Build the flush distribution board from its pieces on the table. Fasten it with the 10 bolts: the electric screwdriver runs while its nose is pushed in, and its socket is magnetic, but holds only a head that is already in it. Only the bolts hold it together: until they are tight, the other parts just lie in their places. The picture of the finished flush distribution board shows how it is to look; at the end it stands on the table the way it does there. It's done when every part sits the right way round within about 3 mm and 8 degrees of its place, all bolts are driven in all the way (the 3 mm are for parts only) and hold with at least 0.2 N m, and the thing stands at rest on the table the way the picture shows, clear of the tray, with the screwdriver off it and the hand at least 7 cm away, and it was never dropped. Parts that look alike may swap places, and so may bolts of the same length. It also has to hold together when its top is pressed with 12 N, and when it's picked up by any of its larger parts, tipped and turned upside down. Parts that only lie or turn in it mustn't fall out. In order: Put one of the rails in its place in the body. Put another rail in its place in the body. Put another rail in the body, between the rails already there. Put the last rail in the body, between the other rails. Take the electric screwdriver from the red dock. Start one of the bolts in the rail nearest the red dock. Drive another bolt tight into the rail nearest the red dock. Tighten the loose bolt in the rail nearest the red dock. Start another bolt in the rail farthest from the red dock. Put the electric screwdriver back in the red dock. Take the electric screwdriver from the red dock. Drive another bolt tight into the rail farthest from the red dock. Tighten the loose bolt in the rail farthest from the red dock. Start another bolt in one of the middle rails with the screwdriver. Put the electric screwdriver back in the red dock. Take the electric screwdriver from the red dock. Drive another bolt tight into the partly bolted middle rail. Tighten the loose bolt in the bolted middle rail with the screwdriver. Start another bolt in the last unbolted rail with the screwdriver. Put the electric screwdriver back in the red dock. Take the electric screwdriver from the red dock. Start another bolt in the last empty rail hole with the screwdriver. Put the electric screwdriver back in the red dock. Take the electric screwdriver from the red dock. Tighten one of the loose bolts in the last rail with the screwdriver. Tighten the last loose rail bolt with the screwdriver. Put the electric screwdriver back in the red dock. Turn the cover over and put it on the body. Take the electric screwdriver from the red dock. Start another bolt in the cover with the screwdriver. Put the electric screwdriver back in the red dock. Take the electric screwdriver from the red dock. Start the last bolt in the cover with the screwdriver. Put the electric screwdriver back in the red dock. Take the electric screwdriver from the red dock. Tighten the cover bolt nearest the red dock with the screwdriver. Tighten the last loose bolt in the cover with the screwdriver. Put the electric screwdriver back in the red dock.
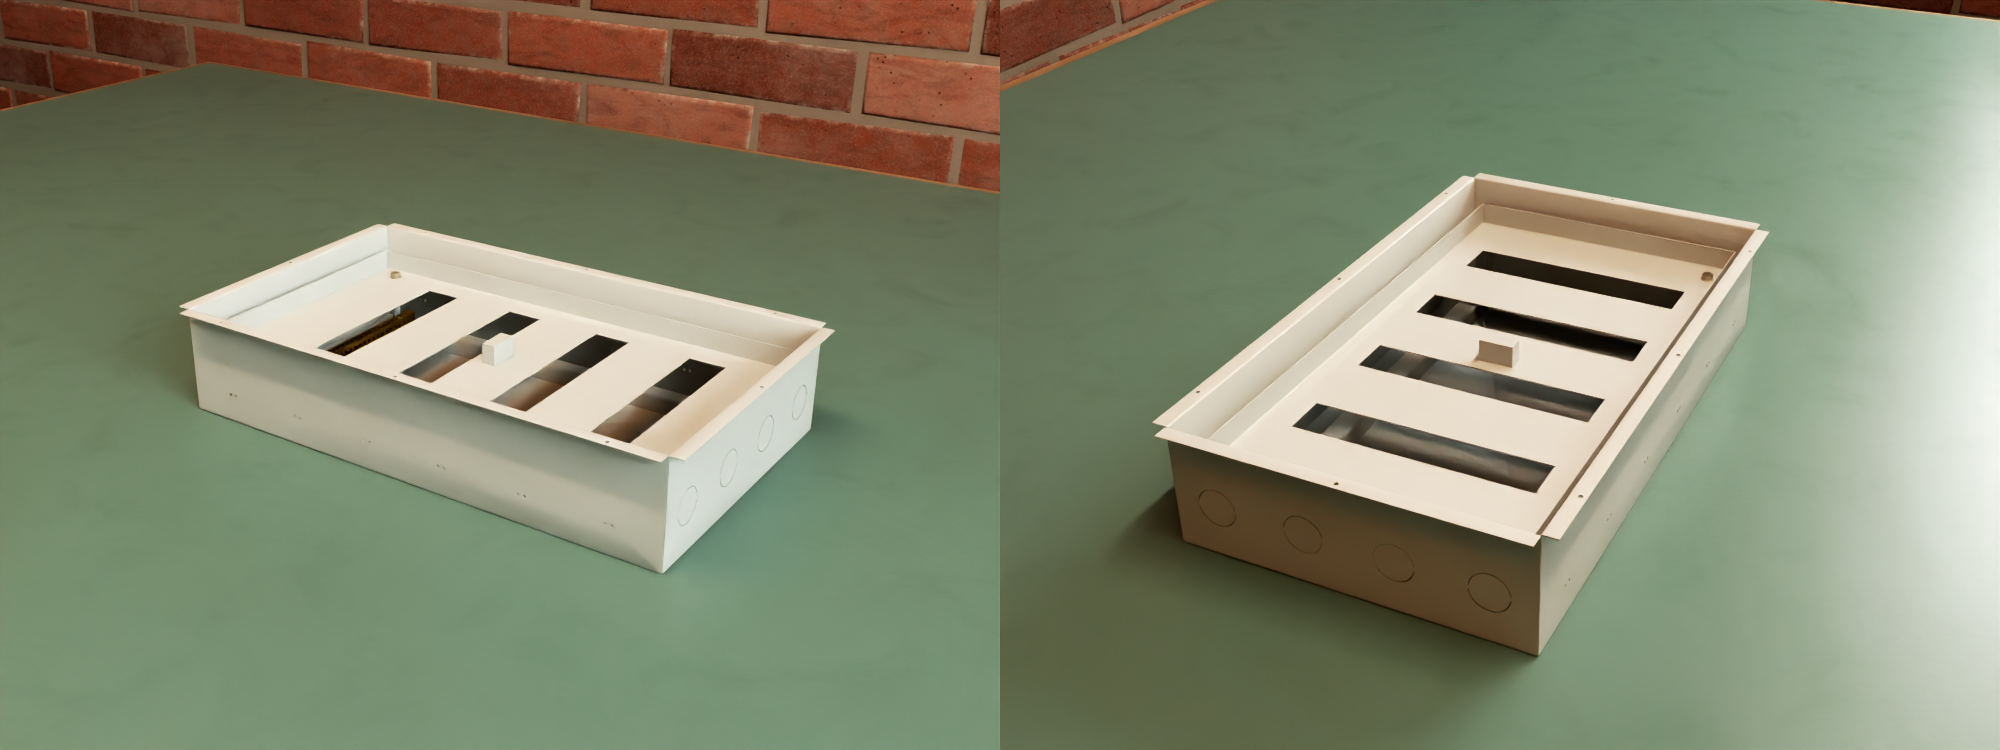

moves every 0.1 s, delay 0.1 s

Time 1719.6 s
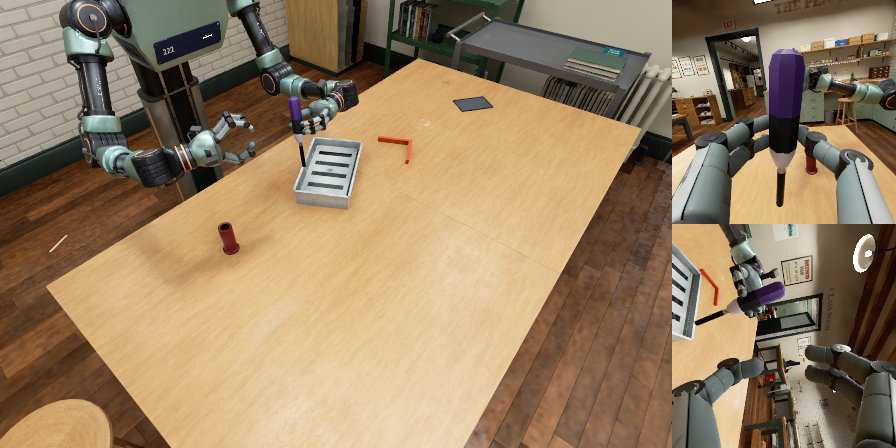C546 R453628451588495548503401485040t500471629i512528631m488528631e344653473 L476643484442495419419517557024t500520646i512479646m488479646e450657583

B504572500
B503573501
B503573501
B503574500
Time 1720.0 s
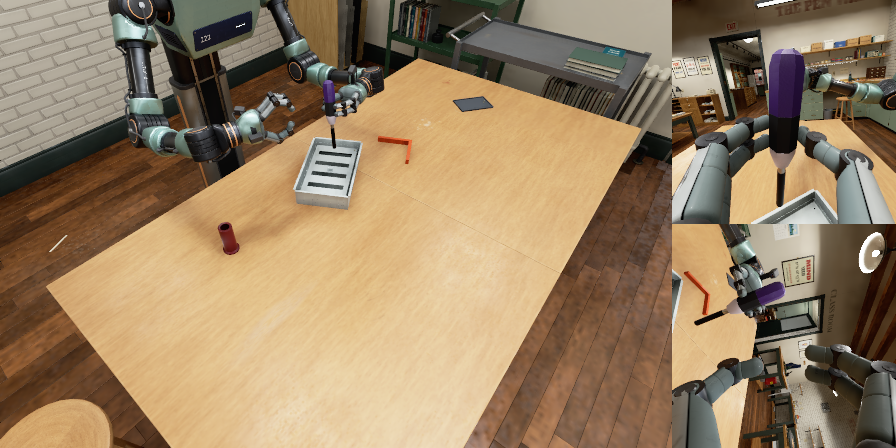C546 R475628473588495548503401485040t500471629i512528631m488528631e366653497 L498643506442495419419517557024t500520646i512479646m488479646e471657606

B503573500
B503573500
B503571500
B504571500
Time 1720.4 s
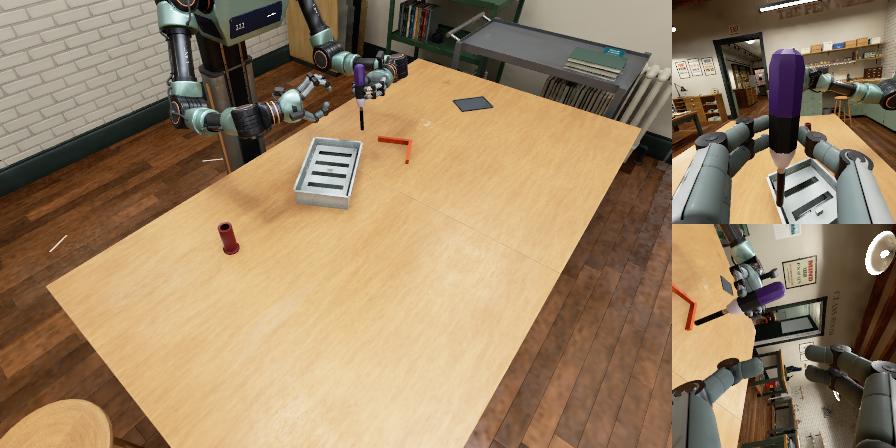C546 R498628498588495548503401485040t500471629i512528631m488528631e389653520 L521643531442495419419517557024t500520646i512479646m488479646e494657630

B503568500
B503568501
B503565500
B503561500
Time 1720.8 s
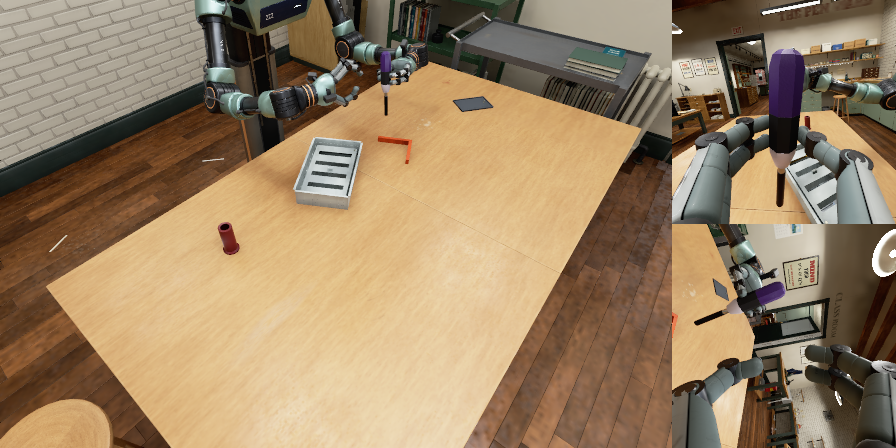C546 R519628520588495548503401485040t500471629i512528631m488528631e410653543 L542643553442495419419517557024t500520646i512479646m488479646e515657652

B503560500
B502555500
B502553500
B502547501
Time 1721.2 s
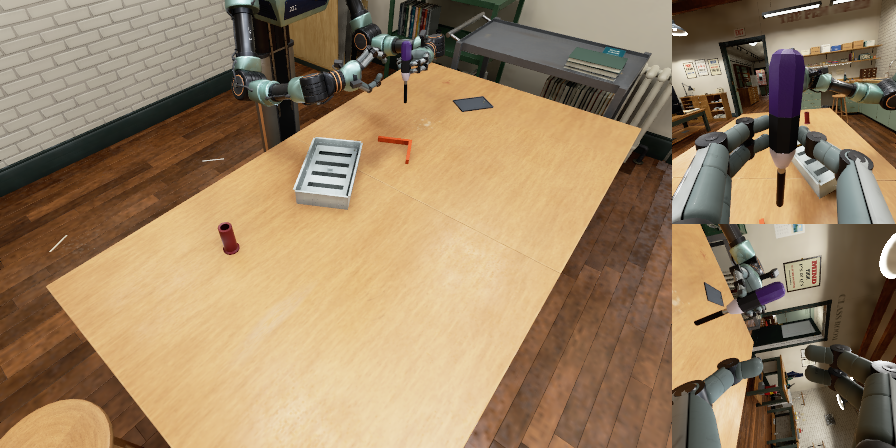C546 R537628539588495548503401485040t500471629i512528631m488528631e428653562 L560643572442495419419517557024t500520646i512479646m488479646e533657672

B502544501
B502540500
B502535500
B502531500
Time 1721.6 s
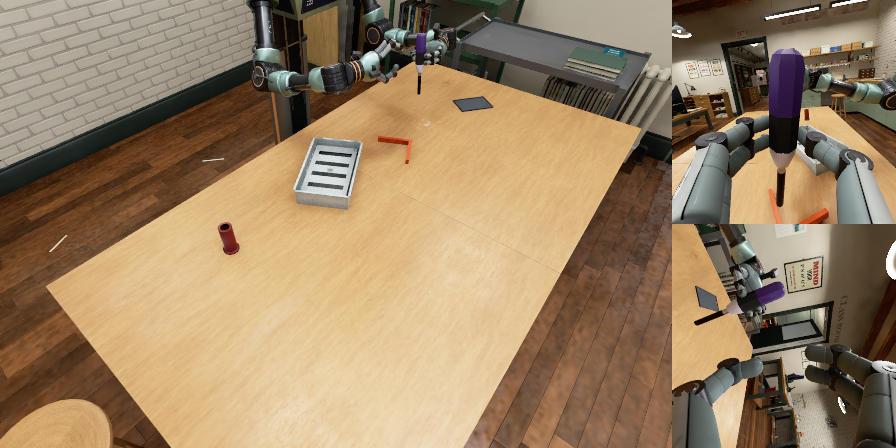C546 R550628554587495548503401485040t500471629i512528631m488528631e441653576 L573643587442495419419517556024t500520646i512479646m488479646e546657686

B501526500
B501521500
B501515500
B500510500
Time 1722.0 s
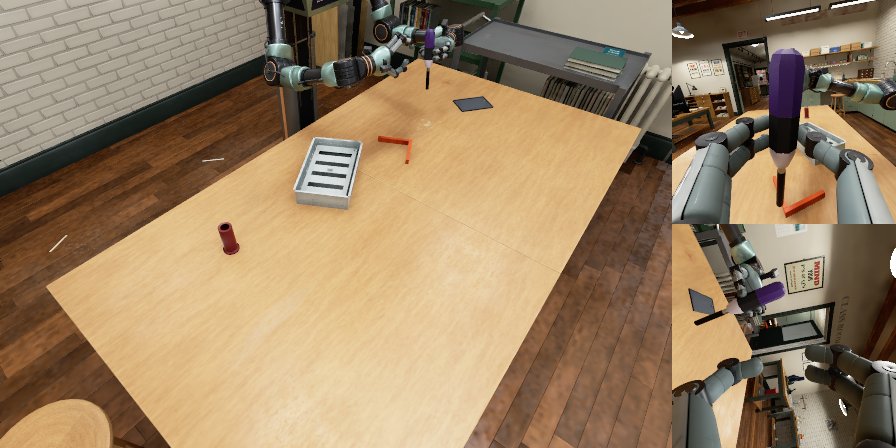C546 R559628563587495548503401485040t500471629i512528631m488528631e450653585 L582643596442495419419517556024t500520646i512479646m488479646e554657695

B500505500
hold
hold
hold
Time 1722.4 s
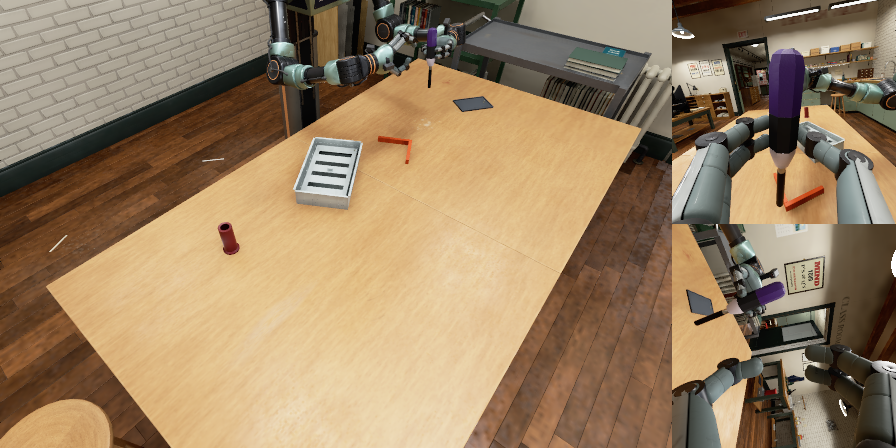C546 R560628564587495548503401485040t500471629i512528631m488528631e452653587 L583643597442495419419517556024t500520646i512479646m488479646e556657697

hold
hold
hold
hold
